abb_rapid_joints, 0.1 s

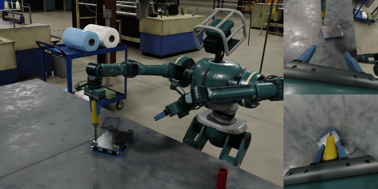R joints 95 30 -79 46 -96 102 16, 614 -304 230, 0 0 -100, 1 -100 0, 34. L joints -63 142 65 88 156 -52 -63, 513 48 296, 1 -78 -63, -100 -2 0, 90. Torso joints 331. Base. Camera 1440 791 816, -68 -65 -34, -70 72 3
T_ROB_R: MoveAbsJ [95.1,29.7,-79.3,46.2,-96.2,102.5,15.6], vmax, fine, tool0;
T_ROB_R: g_MoveTo 34.2;
T_ROB_L: MoveAbsJ [-63.2,142.3,65.0,87.6,155.5,-51.8,-63.2], vmax, fine, tool0;
T_ROB_L: g_MoveTo 90.0;
Set_torso [330.9];
Set_base [0.0,0.0,0.0];

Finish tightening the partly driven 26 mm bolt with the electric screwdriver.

T_ROB_R: MoveAbsJ [95.1,29.8,-79.3,46.4,-96.2,102.4,15.7], vmax, fine, tool0;
T_ROB_R: g_MoveTo 0.1;
